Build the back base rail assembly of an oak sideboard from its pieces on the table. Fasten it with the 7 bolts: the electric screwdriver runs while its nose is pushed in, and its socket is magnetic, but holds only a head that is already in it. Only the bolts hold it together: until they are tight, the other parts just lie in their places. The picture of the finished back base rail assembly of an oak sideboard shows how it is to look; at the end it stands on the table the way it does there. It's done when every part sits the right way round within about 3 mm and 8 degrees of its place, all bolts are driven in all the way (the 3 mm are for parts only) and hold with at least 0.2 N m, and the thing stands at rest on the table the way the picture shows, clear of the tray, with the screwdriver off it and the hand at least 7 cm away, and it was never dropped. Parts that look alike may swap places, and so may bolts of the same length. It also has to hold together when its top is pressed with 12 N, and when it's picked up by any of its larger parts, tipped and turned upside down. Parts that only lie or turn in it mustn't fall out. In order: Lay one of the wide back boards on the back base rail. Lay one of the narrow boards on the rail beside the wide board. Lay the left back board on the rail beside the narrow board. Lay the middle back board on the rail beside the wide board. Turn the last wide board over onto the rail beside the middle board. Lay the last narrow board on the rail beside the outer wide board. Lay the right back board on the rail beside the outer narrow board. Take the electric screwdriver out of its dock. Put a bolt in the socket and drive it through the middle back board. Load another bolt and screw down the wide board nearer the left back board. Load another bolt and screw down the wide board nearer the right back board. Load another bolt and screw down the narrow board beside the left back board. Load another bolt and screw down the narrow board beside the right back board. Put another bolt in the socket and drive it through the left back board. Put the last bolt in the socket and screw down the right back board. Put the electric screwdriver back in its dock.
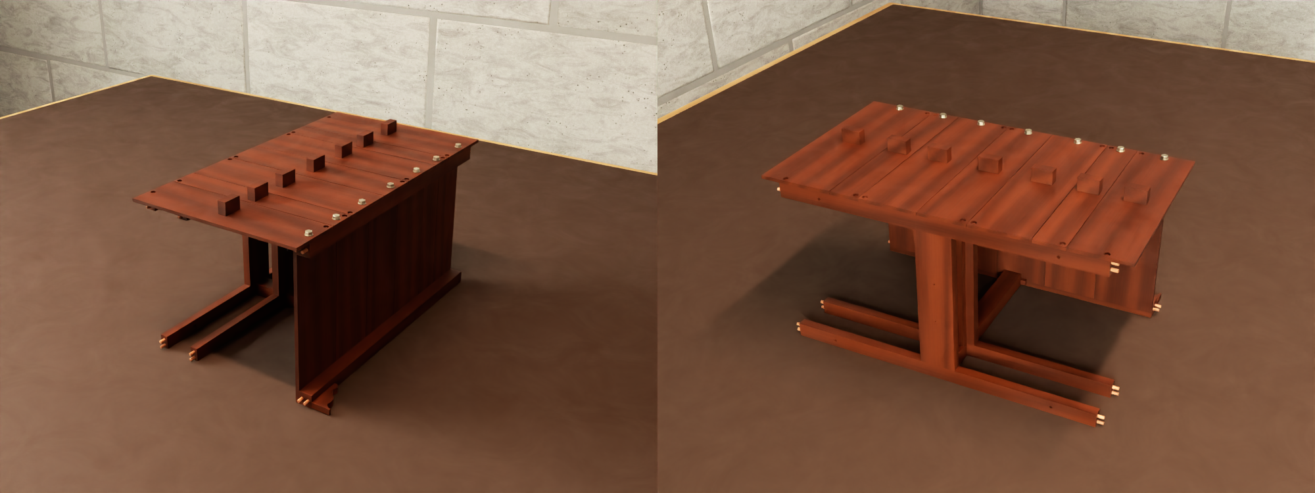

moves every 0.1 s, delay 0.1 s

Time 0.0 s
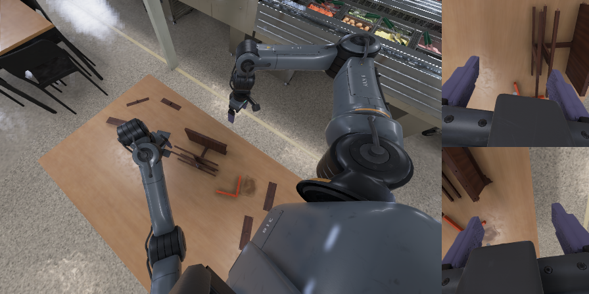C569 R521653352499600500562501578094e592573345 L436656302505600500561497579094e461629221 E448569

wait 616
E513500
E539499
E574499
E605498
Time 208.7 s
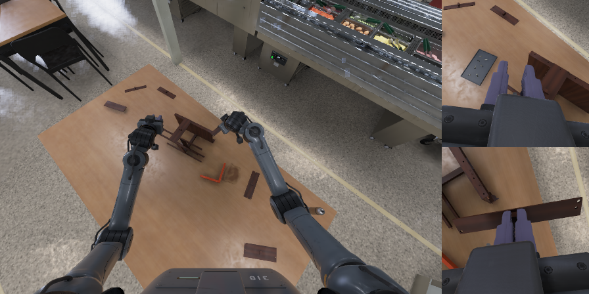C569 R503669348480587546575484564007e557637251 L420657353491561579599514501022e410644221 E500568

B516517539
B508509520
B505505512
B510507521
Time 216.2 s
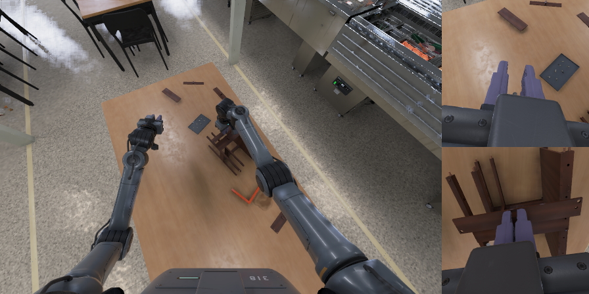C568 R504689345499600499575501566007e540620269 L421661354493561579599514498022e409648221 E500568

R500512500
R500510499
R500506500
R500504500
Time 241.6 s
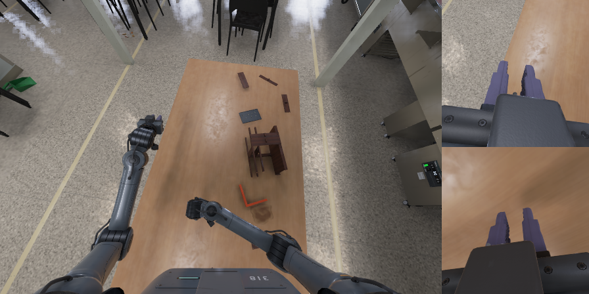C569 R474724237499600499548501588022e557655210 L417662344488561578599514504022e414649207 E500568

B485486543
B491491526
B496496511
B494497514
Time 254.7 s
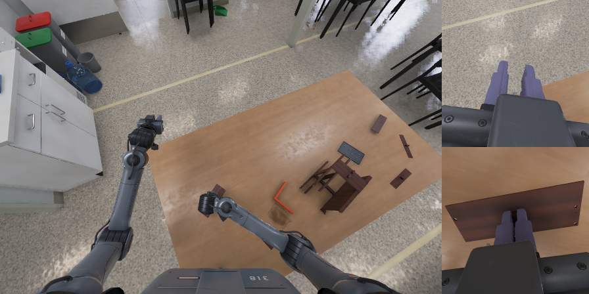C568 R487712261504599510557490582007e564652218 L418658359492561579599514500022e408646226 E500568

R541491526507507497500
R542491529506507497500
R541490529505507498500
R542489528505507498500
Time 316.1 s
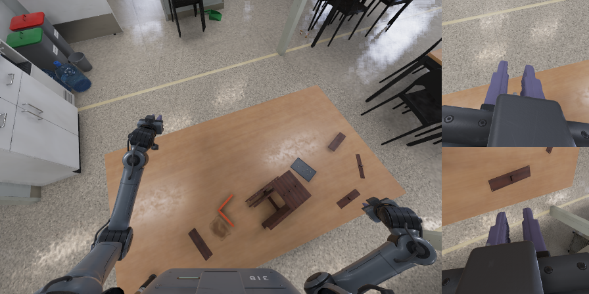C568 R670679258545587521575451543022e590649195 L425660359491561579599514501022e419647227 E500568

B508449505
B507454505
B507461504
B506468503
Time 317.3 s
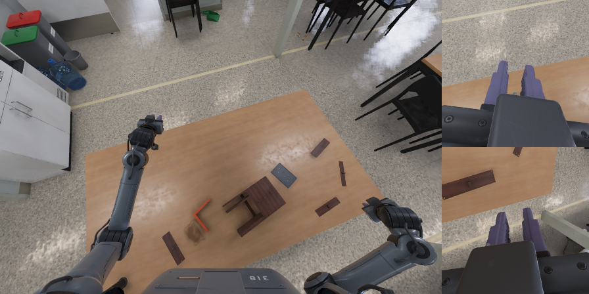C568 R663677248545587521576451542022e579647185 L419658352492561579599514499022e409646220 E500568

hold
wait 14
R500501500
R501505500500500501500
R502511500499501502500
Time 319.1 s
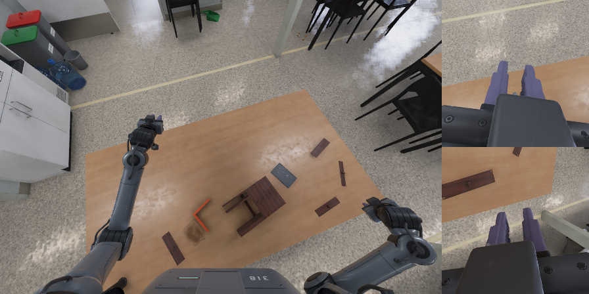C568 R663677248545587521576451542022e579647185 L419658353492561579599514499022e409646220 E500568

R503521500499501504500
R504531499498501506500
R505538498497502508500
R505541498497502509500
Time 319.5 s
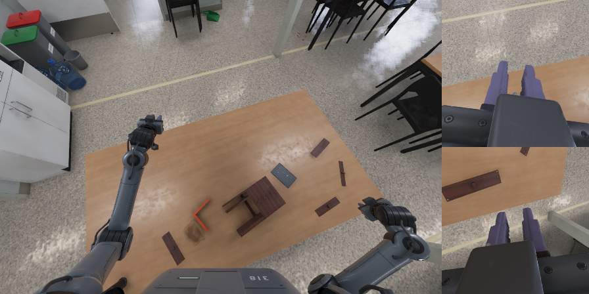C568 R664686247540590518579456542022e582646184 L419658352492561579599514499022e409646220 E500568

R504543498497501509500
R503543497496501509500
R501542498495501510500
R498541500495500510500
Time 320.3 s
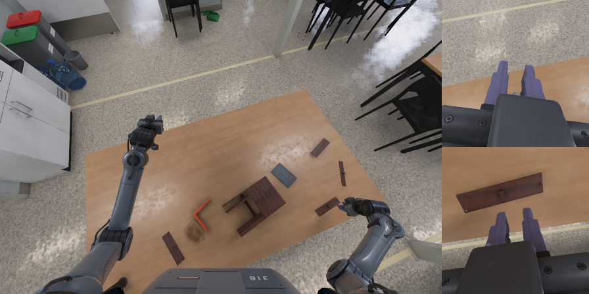C568 R666723246511599505588488545022e598642195 L419658352492561579599514499022e409646220 E500568

R494524498497498507500
R496514499498499504500
R498506499
hold
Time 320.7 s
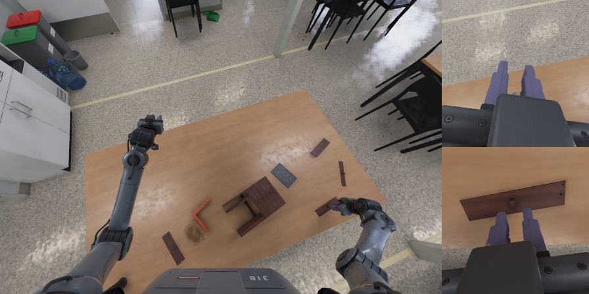C568 R664734245499600501588500547022e604639203 L419658352492561579599514499022e409646220 E500568

R500500500
hold
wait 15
R500501500
R499503500
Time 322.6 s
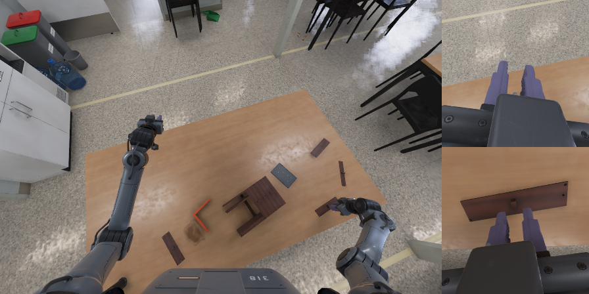C568 R664734245499600501588500548022e604639203 L419658352492561579599514499022e409646220 E500568

R499507500
R500511500
R501514500
R500516499
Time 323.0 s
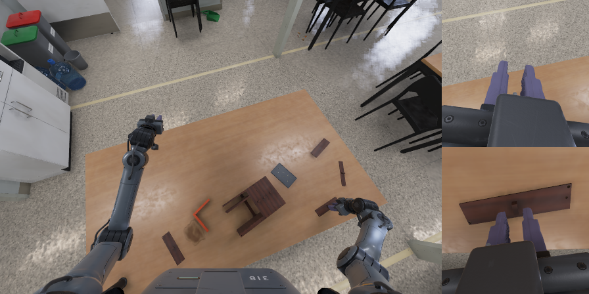C568 R663738245499600501588500548022e606638205 L419658352492561579599514499022e409646220 E500568

R499516499
R499512500
R500508500
R500505500
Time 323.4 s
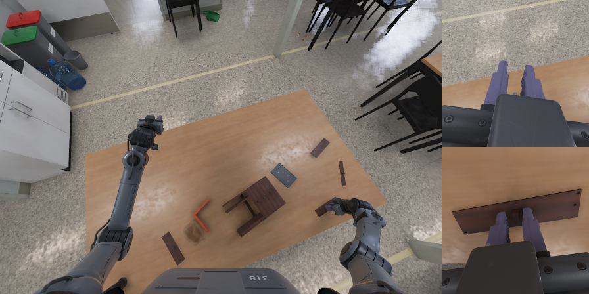C568 R663744245499600501588501548022e607637209 L419658353492561579599514499022e409646220 E500568

hold
hold
R500500500500500500478
hold
hold
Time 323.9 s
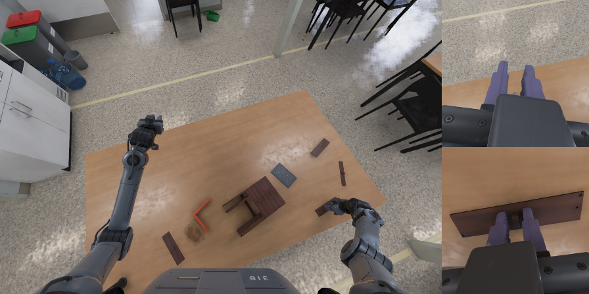C568 R663745245499600501588500548022e607637210 L419658352492561579599514499022e409646220 E500568

hold
hold
hold
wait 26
R501498500
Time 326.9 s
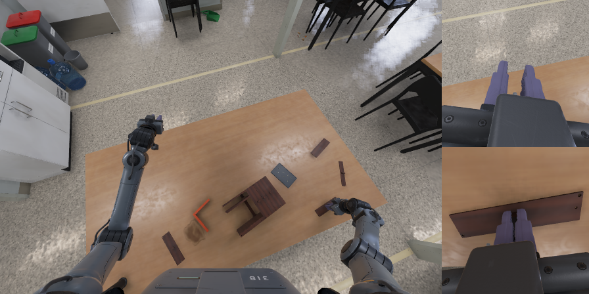C568 R663745245499600501588500548007e607637210 L419658352492561579599514499022e409646220 E500568

R501495501
R500488501
R498481501e490508486
R497475500499501499500
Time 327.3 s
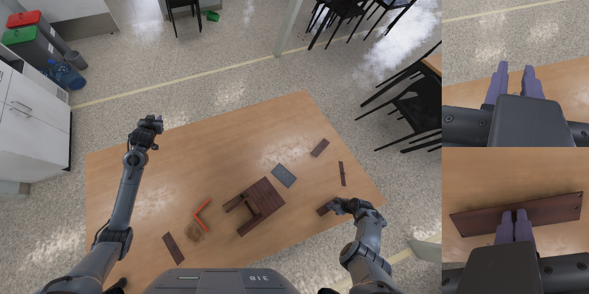C568 R663740246499600501588500548007e605639206 L420658352492561579599514499022e409646220 E500568

R494471501498503498500
R489469501497505495500
R482469500495508493500
R474471499495510491500
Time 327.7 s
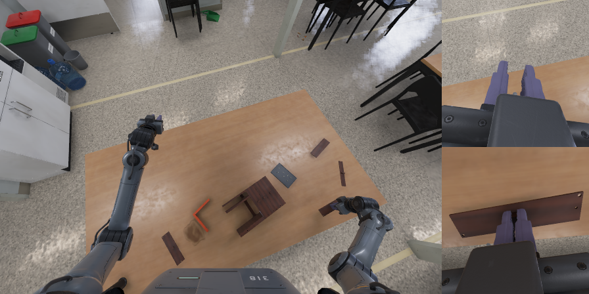C568 R658726246507600496591496541007e595644197 L419658352492561579599514499022e409646220 E500568

R469471501496511489500
R467471502497512489500
R466472504498512489500
R466472506500512490500
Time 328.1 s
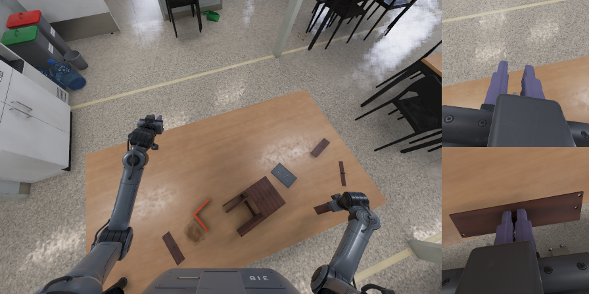C568 R646715247520597490595483527007e584647189 L419658352492561579599514499022e409646220 E500568

R465472506502511491500
R463472506503511492500
R462473505504511493500
R462475505505511495500
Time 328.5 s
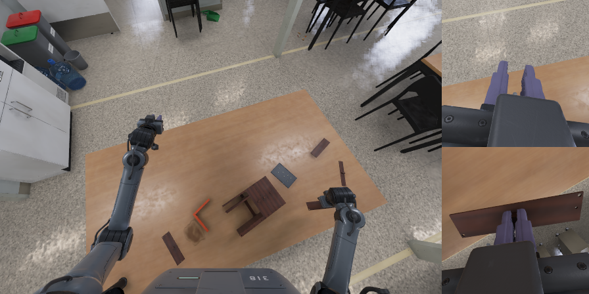C568 R627701250532594489595468508007e578645176 L419658353492561579599514499022e409646220 E500568

R461475505506511496500
R461476504507511497500
R462477503507510498500
R461479503507511499500
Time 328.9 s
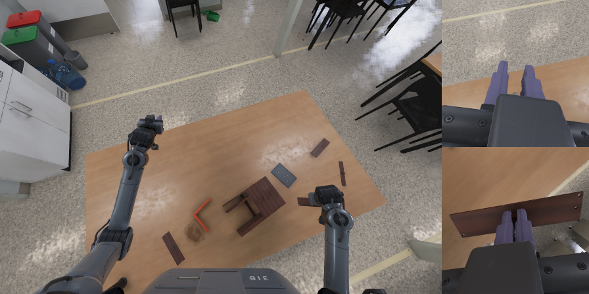C568 R610691252536593493593464489007e578642169 L419658352492561579599514499022e409646220 E500568

R459482503507511500500
R458488502507512501500
R456493502508512502500
R453498501508513504500
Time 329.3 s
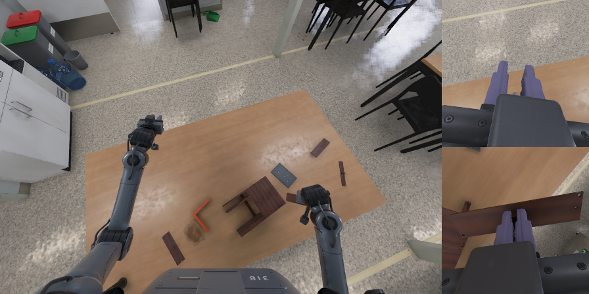C568 R594685253535594496589466471007e580641167 L419658352492561579599514499022e409646220 E500568

R451502499507514505500
R451506499506514506500
R453507498506514507500
R455506498506514508500
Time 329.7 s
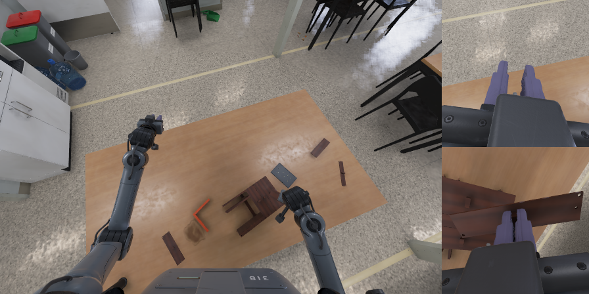C568 R573686253527596500583476449007e583640167 L419658353492561579599514499022e409645220 E500568

R456505497505515509500
R457505496504515509500
R458506495503515509500
R461508494502514509500
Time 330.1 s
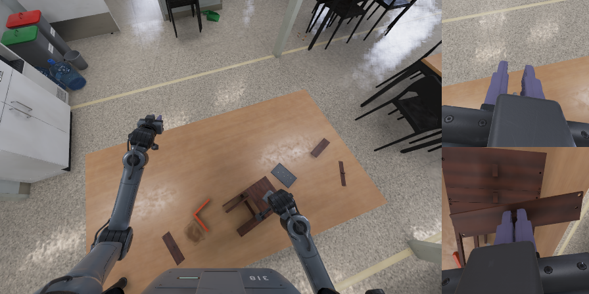C568 R551688252514599502569492428007e580641167 L419658352492561579599514499022e409645220 E500568

R463512493501513509500
R469515494500511508500
R478516496500508507500
R487515498500505504500
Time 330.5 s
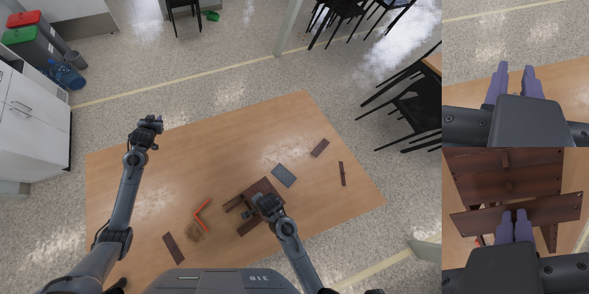C568 R539694250502600501557500418007e575641166 L419658353492561579599514499022e409646220 E500568

R494512498500503502500
R499507499
R500504499
R500501500
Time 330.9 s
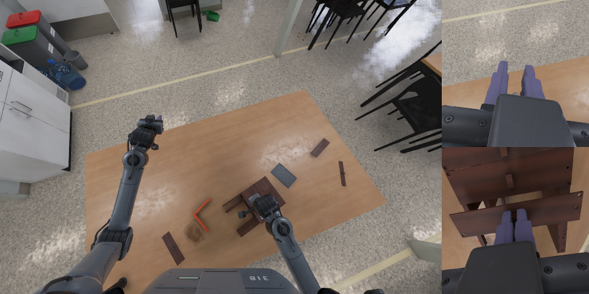C568 R537698250500600501554501416007e575641166 L419658352492561579599514499022e409646220 E500568

hold
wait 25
R500501500
R499503499
R499506499
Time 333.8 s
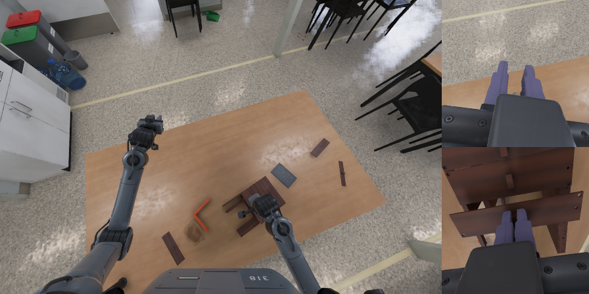C568 R537698250501600501555501416007e575641166 L419658352492561579599514499022e409646220 E500568

R499510499
R499513499
R499513499
R500510499
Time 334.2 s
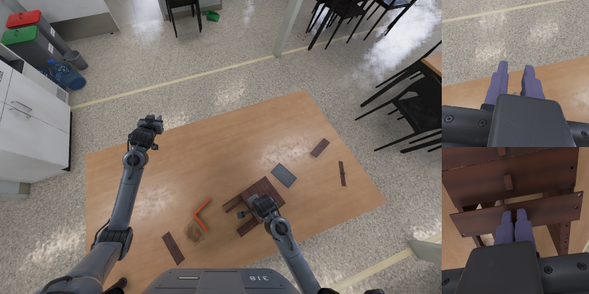C568 R536703249501600501555501416007e577641167 L419658352492561579599514499022e409646220 E500568

R500506500
R499503501
hold
R500500500
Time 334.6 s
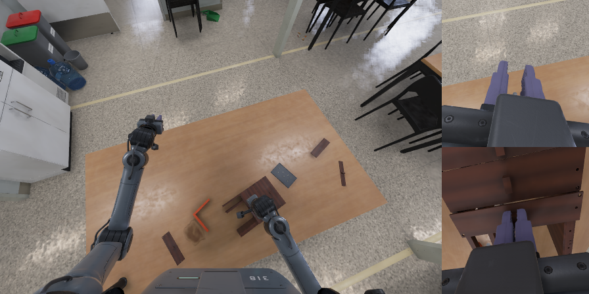C568 R536705249501600501555501416007e577642167 L419658353492561579599514499022e409646220 E500568

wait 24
R500501500
hold
hold
R499501500
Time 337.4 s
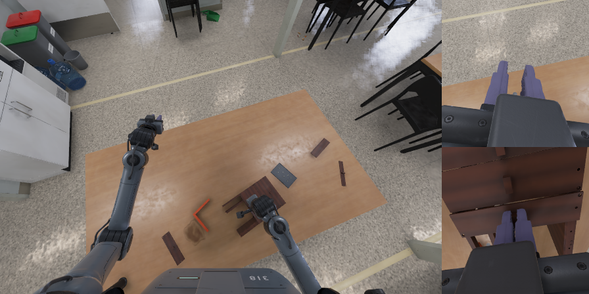C568 R536705249501600501555501416007e577642167 L419658352492561579599514499022e409646220 E500568

hold
R500502500
hold
R500502501
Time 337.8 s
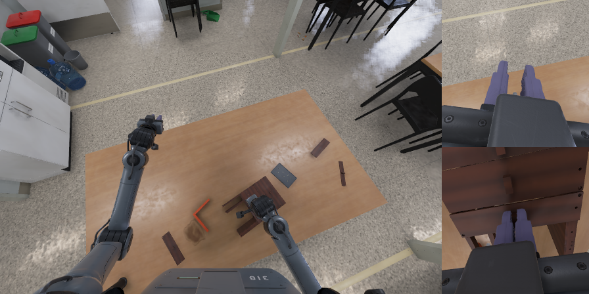C568 R536706249501600501555501416007e577642167 L419658352492561579599514499022e409646220 E500568

R500502501
R500502500
R500503500
hold
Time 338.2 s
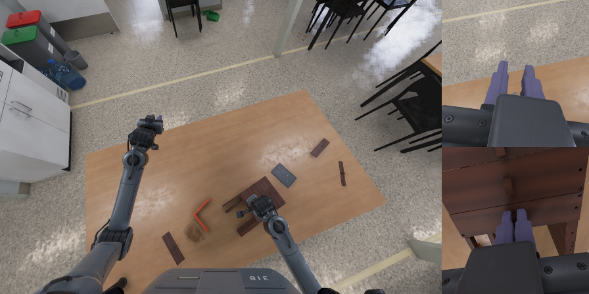C568 R536706249501600501554501416007e577642167 L420658352492561579599514499022e409645220 E500568

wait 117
R500502500500500500515
hold
hold
hold
hold
hold
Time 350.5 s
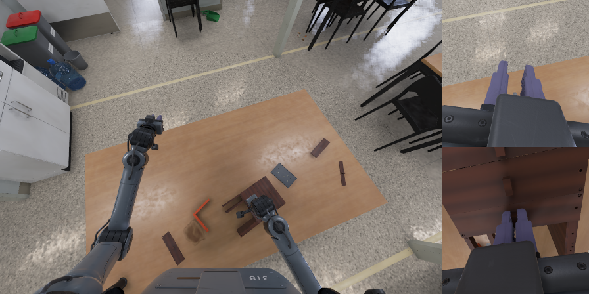C568 R536707249501600501555501416021e577642167 L419658352492561579599514499022e409646220 E500568

hold
R499498500
R499494500
R504488501500500499500
